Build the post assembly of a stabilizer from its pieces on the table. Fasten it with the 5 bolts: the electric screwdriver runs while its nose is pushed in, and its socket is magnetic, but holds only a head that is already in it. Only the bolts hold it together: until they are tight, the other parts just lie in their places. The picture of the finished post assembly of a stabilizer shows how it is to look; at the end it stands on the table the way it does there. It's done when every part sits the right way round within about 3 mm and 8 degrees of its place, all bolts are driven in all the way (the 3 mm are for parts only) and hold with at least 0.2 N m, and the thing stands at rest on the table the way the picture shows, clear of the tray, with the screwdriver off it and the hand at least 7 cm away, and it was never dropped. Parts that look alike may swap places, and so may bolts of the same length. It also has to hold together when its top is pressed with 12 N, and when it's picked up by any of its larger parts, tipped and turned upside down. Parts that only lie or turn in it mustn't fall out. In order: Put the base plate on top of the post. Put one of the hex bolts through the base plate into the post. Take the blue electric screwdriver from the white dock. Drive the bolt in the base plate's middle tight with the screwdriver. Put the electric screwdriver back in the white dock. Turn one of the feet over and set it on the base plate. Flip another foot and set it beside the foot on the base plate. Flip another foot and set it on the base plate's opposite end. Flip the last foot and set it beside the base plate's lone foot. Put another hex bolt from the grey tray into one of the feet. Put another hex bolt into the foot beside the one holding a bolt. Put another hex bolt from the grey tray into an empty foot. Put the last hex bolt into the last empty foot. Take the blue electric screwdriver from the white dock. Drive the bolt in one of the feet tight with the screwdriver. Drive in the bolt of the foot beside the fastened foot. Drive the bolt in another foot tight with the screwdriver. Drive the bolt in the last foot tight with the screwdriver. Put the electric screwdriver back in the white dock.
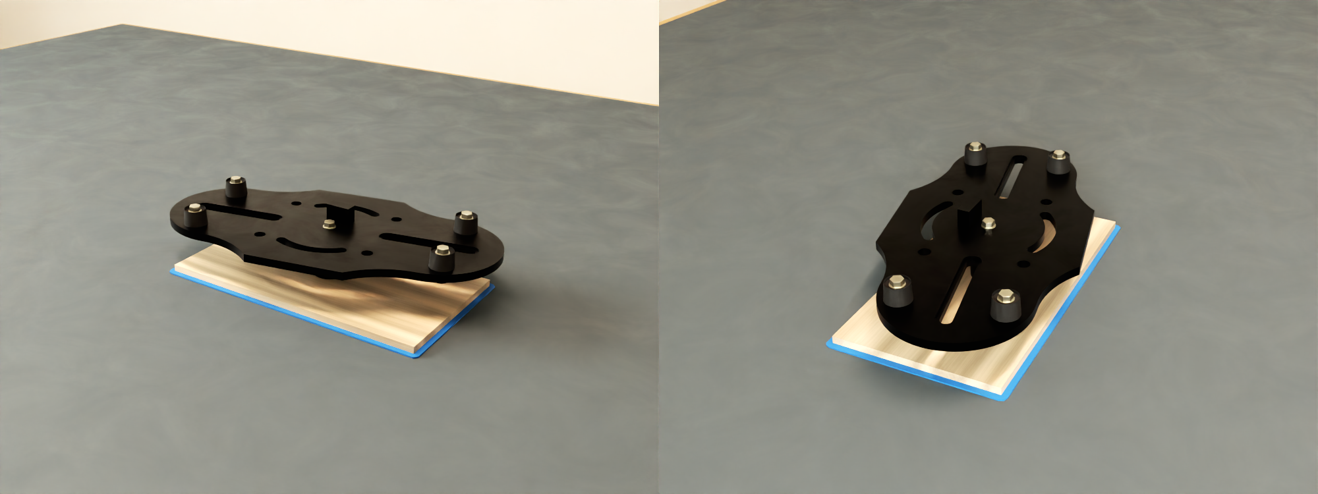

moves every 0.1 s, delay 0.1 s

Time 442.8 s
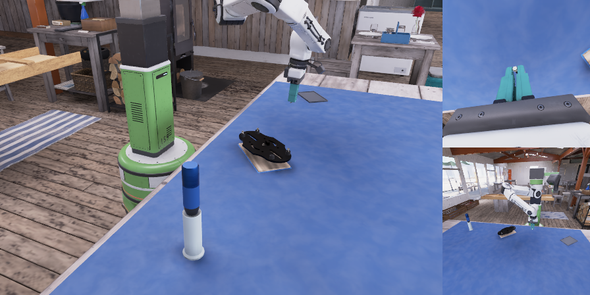C527 R570616570495600502463500407008e533515514

R476499448498488494500e425495495
R477499448498488494500
R477500449498488493500
R477500451498488493500e430502512
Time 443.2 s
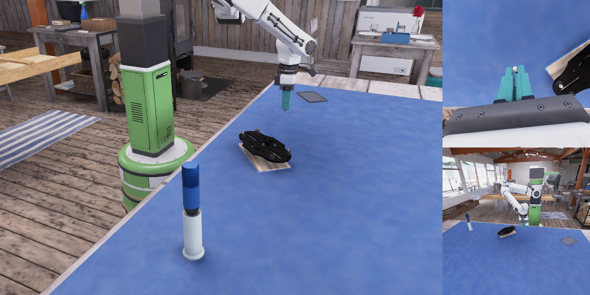C527 R560615548504600499480500402008e503511512

R477501450499488493500e430513515
R479501450500488493500
R480501449499487493500
R481502449499487493500
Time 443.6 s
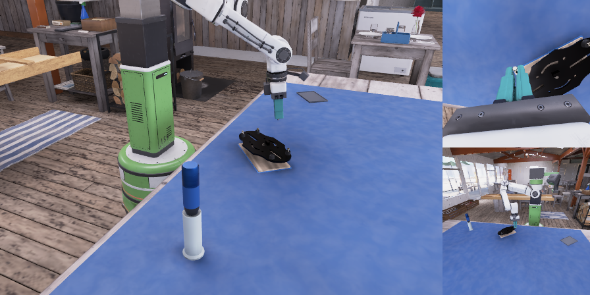C527 R551616528514599500497501400008e476513518

R480503450500488493500
R480504451501488493500
R480505452501488493500
R481506453500488493500
